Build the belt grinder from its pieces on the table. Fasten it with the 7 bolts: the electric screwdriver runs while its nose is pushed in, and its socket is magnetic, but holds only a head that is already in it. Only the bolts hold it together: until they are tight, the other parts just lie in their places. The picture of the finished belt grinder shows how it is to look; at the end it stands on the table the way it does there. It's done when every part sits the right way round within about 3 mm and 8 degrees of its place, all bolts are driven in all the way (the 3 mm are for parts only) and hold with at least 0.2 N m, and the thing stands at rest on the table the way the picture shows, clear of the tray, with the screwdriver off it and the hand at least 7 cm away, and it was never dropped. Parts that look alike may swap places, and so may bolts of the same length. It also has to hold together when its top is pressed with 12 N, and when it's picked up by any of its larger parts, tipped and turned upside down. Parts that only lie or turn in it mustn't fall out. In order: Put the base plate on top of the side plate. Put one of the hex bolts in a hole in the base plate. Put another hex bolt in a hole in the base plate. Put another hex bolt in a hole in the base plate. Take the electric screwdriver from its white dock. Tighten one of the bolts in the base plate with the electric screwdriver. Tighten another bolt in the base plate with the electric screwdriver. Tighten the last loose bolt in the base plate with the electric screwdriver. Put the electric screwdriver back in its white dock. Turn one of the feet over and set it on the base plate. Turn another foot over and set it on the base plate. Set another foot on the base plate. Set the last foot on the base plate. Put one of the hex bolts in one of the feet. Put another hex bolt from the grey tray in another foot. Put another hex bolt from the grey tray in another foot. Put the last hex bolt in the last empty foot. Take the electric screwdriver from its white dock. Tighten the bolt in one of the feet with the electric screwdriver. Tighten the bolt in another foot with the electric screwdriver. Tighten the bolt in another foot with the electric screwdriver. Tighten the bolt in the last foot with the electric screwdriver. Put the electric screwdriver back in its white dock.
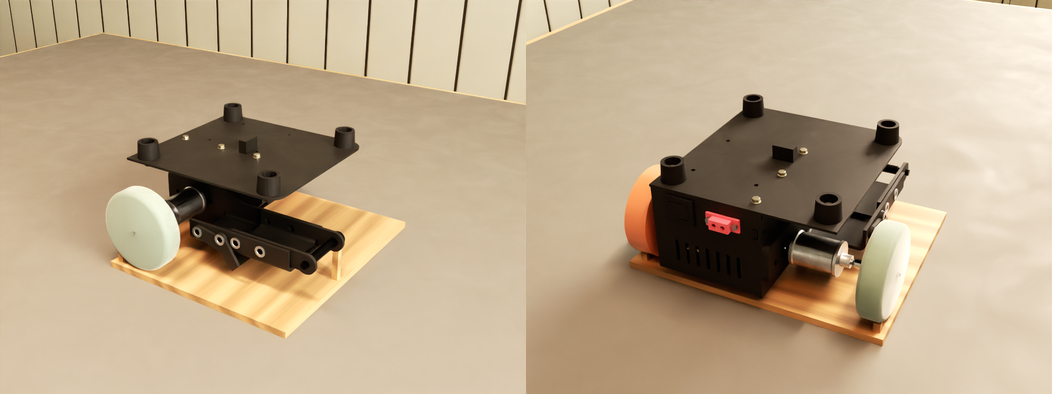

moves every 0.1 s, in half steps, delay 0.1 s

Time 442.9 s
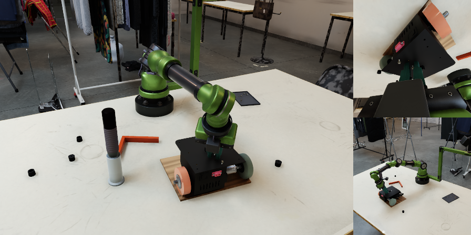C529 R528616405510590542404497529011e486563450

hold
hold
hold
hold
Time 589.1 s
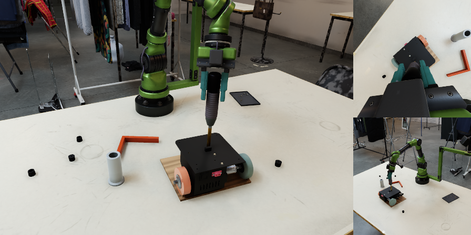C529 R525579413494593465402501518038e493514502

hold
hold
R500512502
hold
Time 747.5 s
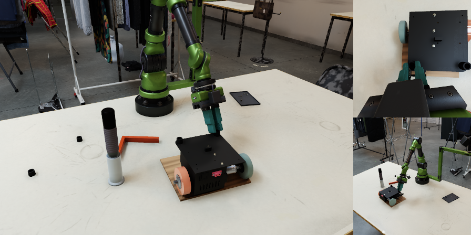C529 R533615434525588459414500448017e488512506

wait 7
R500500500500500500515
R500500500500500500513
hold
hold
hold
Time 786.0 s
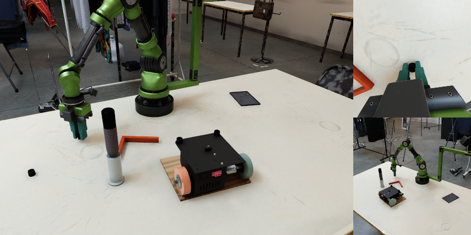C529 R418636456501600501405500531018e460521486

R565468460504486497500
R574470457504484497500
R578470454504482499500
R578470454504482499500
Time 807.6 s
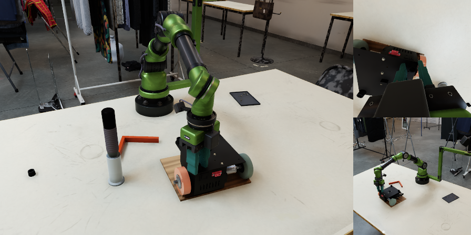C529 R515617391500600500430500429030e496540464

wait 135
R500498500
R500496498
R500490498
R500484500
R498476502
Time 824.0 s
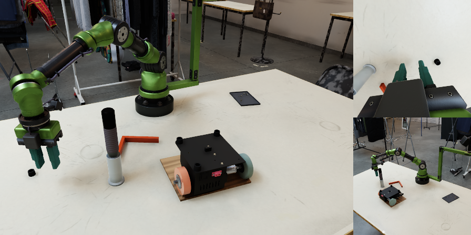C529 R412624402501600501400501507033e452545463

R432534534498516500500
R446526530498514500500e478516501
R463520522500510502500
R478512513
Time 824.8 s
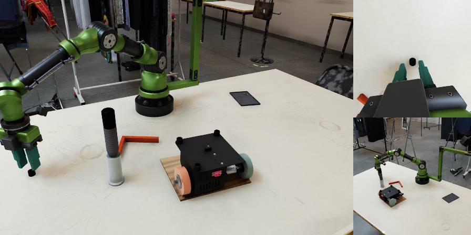C529 R394633412500600500402500521033e444550465

hold
hold
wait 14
R500506500
R500514500e505506493
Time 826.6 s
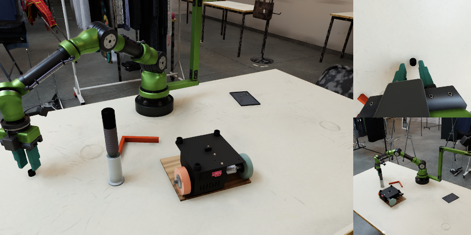C529 R394634411500600500402500521033e444550464

R500524500
R498530500
R498526500
R500516500
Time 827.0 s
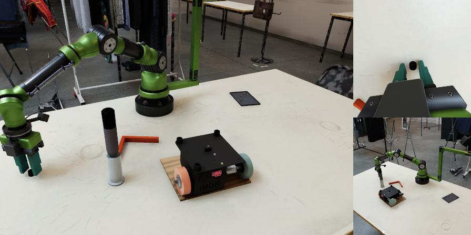C529 R394639411500600501402500521033e444552463

R500506500
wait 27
R500500500500500500467
hold
hold
hold
hold
hold
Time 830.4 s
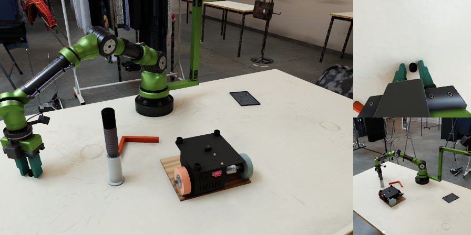C529 R394640411500600500402500521033e444553463

hold
hold
hold
hold
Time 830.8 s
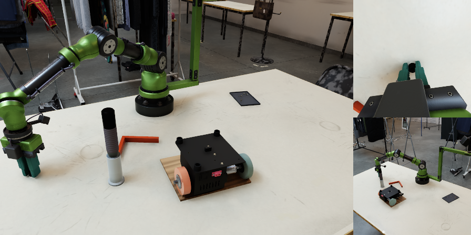C529 R394640411500600500402500521018e444553463

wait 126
R500496502
R500490502
R509480505
R522474509502498500500
R539468516504496497500
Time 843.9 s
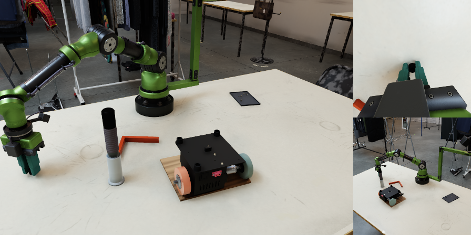C529 R395638412500600500402500521018e445551463

R556466522506494497500
R571466528506492497500
R584468534507490495500
R588472537507490495500
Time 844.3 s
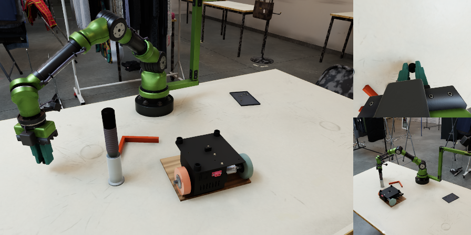C529 R406631417501600503401501517018e453540467

R590476535505490495500
R594476533503488495500
R595476530501488496500
R593474529501488496500
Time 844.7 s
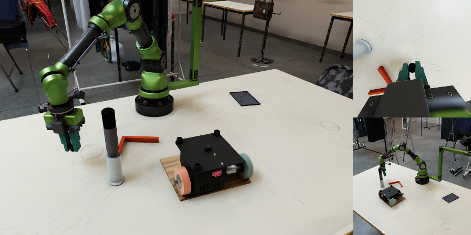C529 R423626423504600506401503510018e463529475

R591474525501488496500
R594474518501486496500
R597474510500486498500
R597474502500486498500
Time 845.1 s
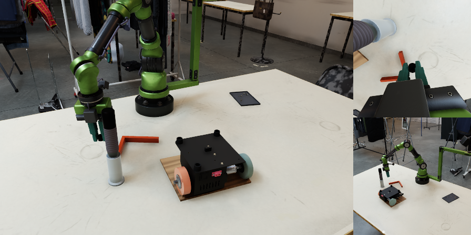C529 R446619430506600507400506499018e472520484

R596476494500486498500
R595476486500486500500
R597476484502486500500
R598476479502484500500
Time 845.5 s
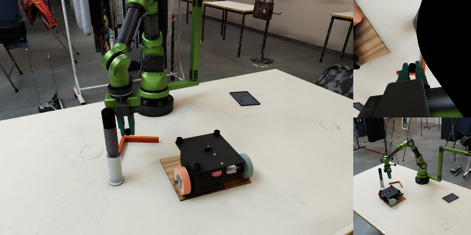C529 R467614429505600507401506489018e479517490

R593480476500484500500
R593484472500486500500
R593486470500488500500
R593488470500488502500
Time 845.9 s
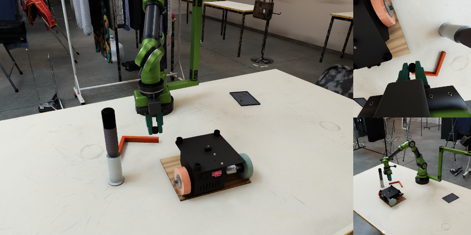C529 R488609423504600509403506477018e485518488

R593492470498486502500
R590496466498486500500
R588496465498488500500
R591498462496488501500
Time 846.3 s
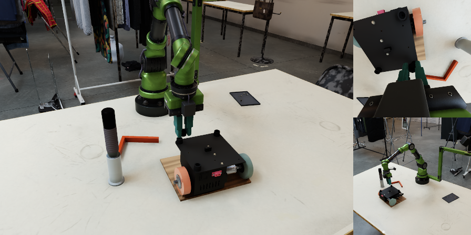C529 R506607417502600509405504469018e492522482

R593502462494488501500
R594506464494488501500
R590512464492488499500
R578512470492490499500
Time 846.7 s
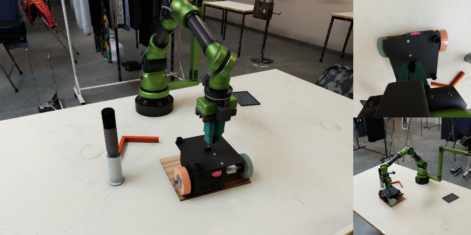C529 R529607408500600506409502459018e501531475

R563510476494492499500
R546506483496494499500
R529504492496496501500
R512502496498498500500
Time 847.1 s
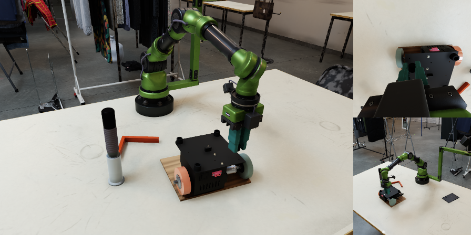C529 R543610403500600502412500453018e508539470

hold
R500500500
hold
hold
hold
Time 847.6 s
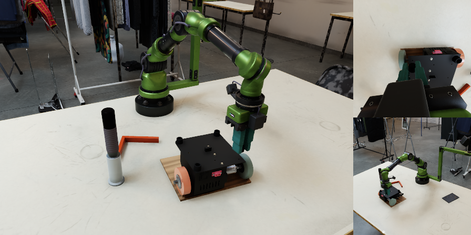C529 R545610402500600501412500453018e509540470

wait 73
R500502500
R500510498
R502520498
R502528498
R500528498
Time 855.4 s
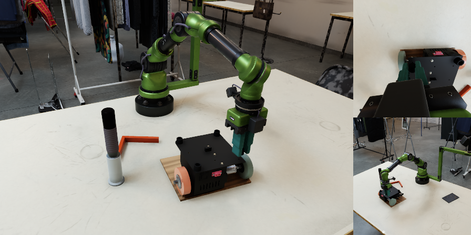C529 R545613402499600501412500453018e510540469

R500520500
R500510500
hold
hold
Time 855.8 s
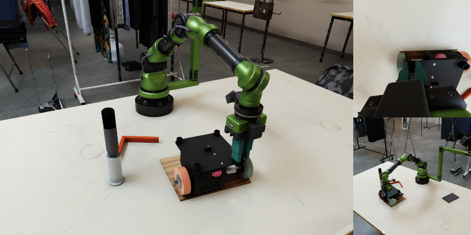C529 R545617402500600501412500452018e510542469

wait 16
R500500502
R498500502
R498500502
hold
hold
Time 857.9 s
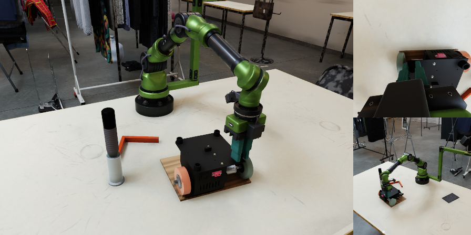C529 R545617402500600501412500453018e510541469

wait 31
R500502500
hold
R500502500
hold
hold
hold
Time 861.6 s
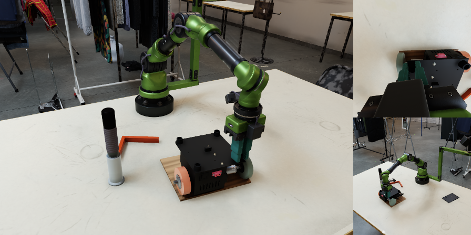C529 R545617402500600501412500453018e510541469

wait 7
R500500500500500500514
R500500500500500500512
hold
hold
hold
hold
hold
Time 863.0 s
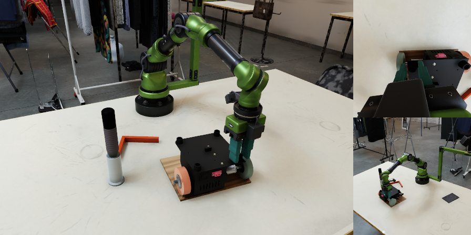C529 R545617402500600501412500453030e510541469

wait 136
R500498500
R500494500
R500486500
R500478502
R499468508
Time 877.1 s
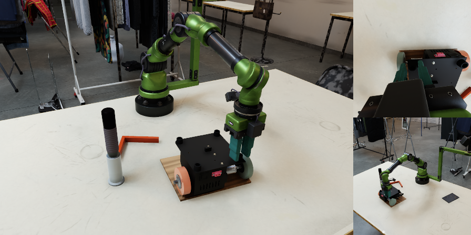C529 R545615402500600501412500453030e510541469

R498460514498500500503
R498454529496502503500
R499448545494502503496
R497446563492504503500
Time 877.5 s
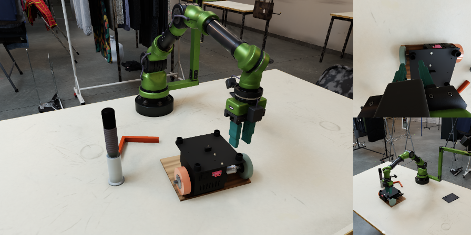C529 R545606407499600498412498453033e508535474

R495446578493504505491
R493448586491504505500
R491452588488504504500
R493456588489504506500
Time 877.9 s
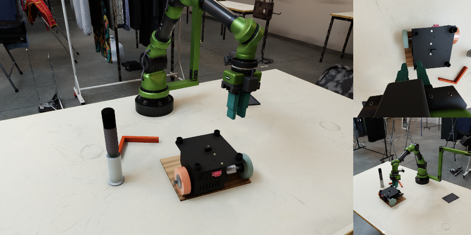C529 R543594424496599491410492456024e504522490

R497458589489504506495
R502462593485506506500
R504464592481506509500
R506464592479506509500
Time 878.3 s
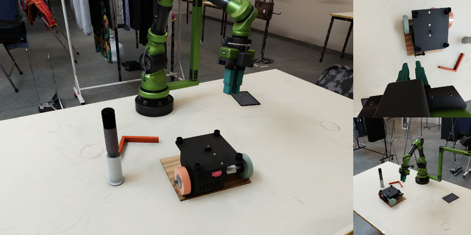C529 R543586442492598482410485460019e495513508

R508464592477508509495
R512468591471512510500
R515476589467514511500
R517486586465516509500
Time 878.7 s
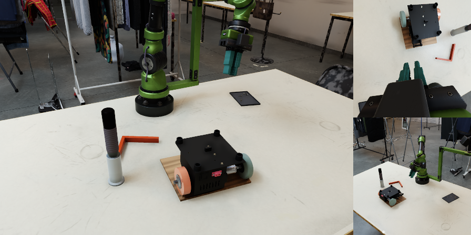C529 R545578464482590461409470472014e487510519

R521494586465516507500
R527506587464516505500
R531518586464516503503
R532530582467516499500
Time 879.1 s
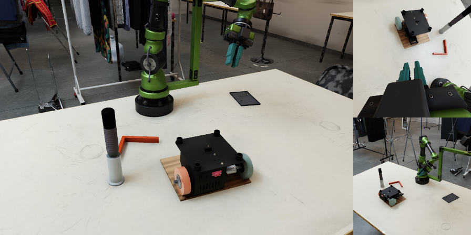C529 R550577483472575441408461493014e490510521

R536540580473514496500
R538550577477512495500e586530495
R535556574479510493503e590536493
R537558569482508490495e590544493
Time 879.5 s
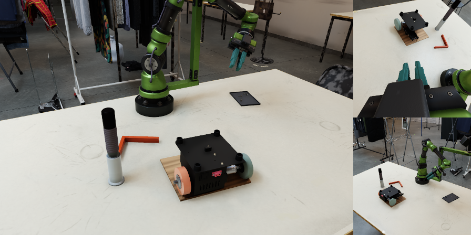C529 R558587501468563429407464510017e508515521

R539562569486506490500e589552497
R540566567488506488500e587560501
R542566567490506485500e583568504
R540566565491504483500e574570509
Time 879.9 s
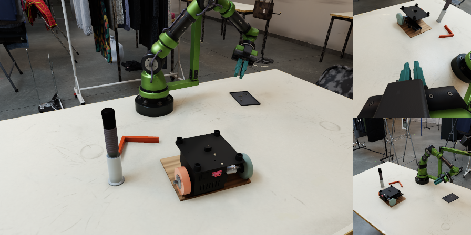C529 R567600516469557424405474519012e527527521

R536566565493504483500e565570517
R534566566495506482500
R534568566495506481500e551574531
R531562558495504481500e544574526
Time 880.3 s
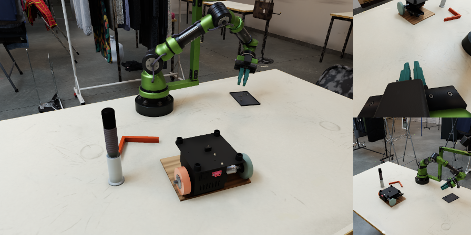C529 R574613529472557422404485524012e542542526

R527554549497504482500e537572517
R519538536498504488500e527560508
R511524523499502492500e518544501
R506512513499500496500
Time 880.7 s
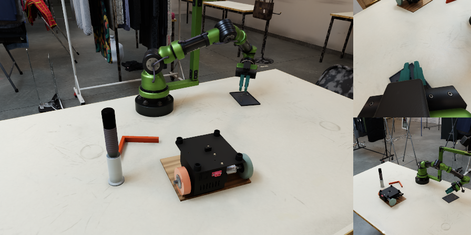C529 R579625540476557421404498528012e550558530

R503506504
hold
hold
hold
hold
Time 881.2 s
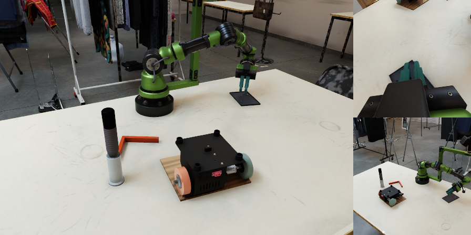C529 R580627542477557421404500528012e552561530

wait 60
R500508500
R500518500
R498532498
R496540499
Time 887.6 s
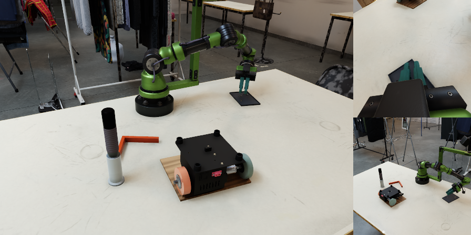C529 R580628542477557421404500528012e552562530

R498538502
R501528504
R498518502
R500508500
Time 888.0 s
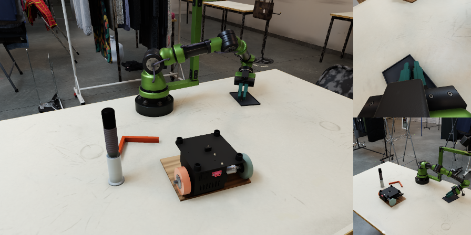C529 R580636542477557421404500528012e554568530

hold
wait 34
R500500500500500500488
hold
hold
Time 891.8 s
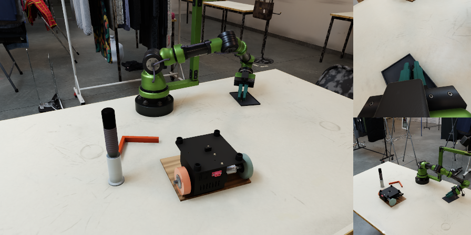C529 R580637542477557421404500528011e554568530

hold
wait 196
R500498500
R500494500
R500488500
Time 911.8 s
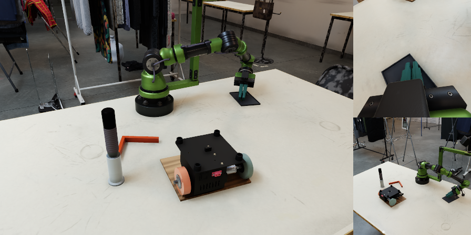C529 R580637542477557421404500528006e554568530

R500482500e499492494
R501476490503500504500
R499474478505502507500
R498472462510502511500
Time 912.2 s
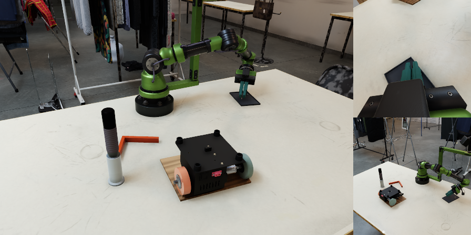C529 R580633540476558422404498528006e553566528

R498474444515500516500
R495476426519500521500e482460432
R491476414524502523500e473454427
R489476413525502521500
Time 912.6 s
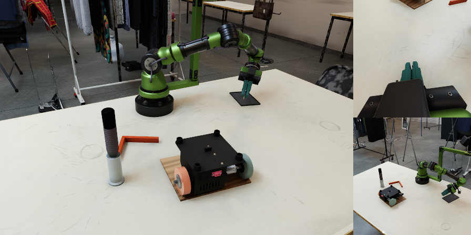C529 R579627527468564430405482527006e551559517

R487476415527500518500
R486474417527498518500
R483474416527498516500
R481476414528500512500
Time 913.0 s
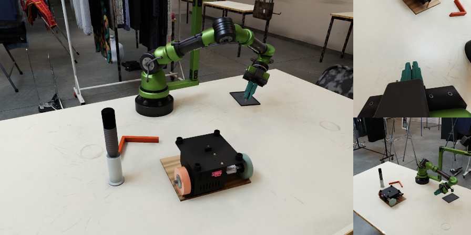C529 R576622508458572444409464521006e543551499

R481478410530500510500e446482425
R481480410531498507500
R477484412531498505500
R471486415533498503500
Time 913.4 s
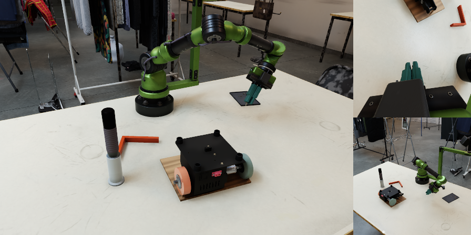C529 R571617488454580462412454510006e531547483

R468486418532498499500
R466486420532498497500e429496444
R462486421532498495500
R462488421533498491500
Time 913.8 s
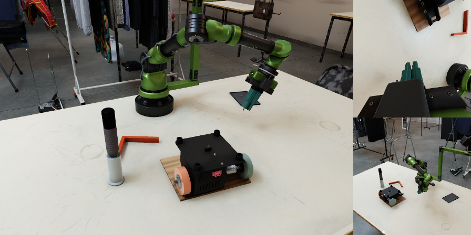C529 R564614470455588482411454497006e517545471

R462490423532498487500
R459492425530500485500e428510462
R455492428530500483500
R453492426530500481500
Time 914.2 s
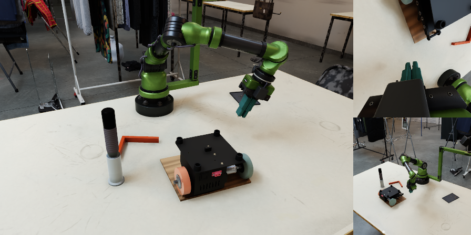C529 R555612453465594504407466486006e501545462

R451494426527500478500
R447496429525500476500e430522476
R445496431523500476500
R451498441519500477500
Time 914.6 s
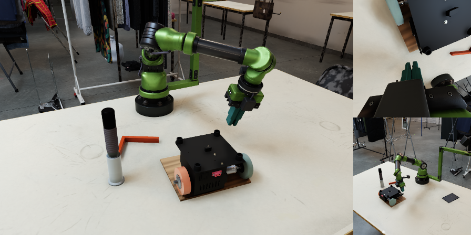C529 R545610439479595521403483481006e485549456

R459498454513500480500
R471498468508500487500
R481498481505502493500
R491500491
